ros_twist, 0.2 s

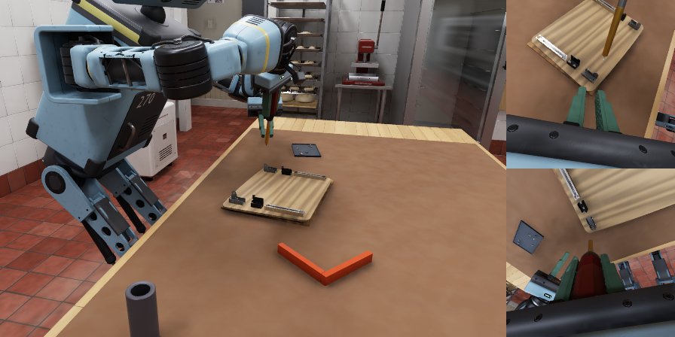R 484 -46 218, -13 33 -93, -39 -88 -26, 30. L 455 75 117, 23 -65 -73, -95 -32 -1, 16. Base. Camera 662 -1072 426, -20 92 -35, 98 22 2

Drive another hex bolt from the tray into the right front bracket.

right_twist: {linear: {x: 0.023, y: -0.222, z: -0.027}, angular: {x: -0.32, y: -0.23, z: 0.42}}
right_gripper: {position: 0.000}
left_twist: {linear: {x: 0.033, y: 0.129, z: 0.023}, angular: {x: 0.31, y: -0.09, z: -0.28}}
left_gripper: {position: 0.016}
cmd_vel: {linear: {x: 0.000, y: 0.000}, angular: {z: 0.00}}
